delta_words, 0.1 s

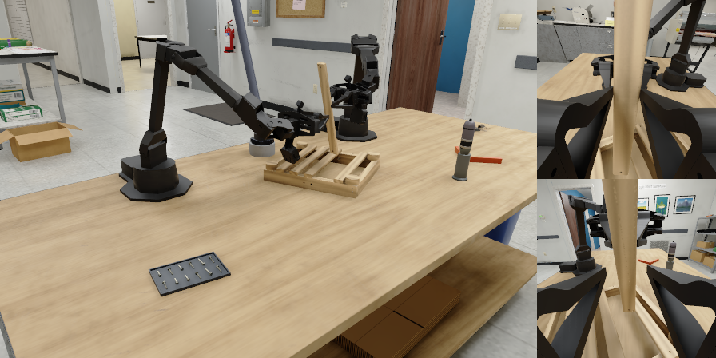R 153 288 1200, 77 -1 64, 64 -2 -77, 46. L 184 258 1226, -75 26 -61, -63 0 78, 28. Camera 512, 0 37 93, 100 0 0

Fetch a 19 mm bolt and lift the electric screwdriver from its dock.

R left 22 down 1 near 9 tipnear 3 ccw 2 L left 4 down 1 away 12 tipaway 3 cw 3 close 10
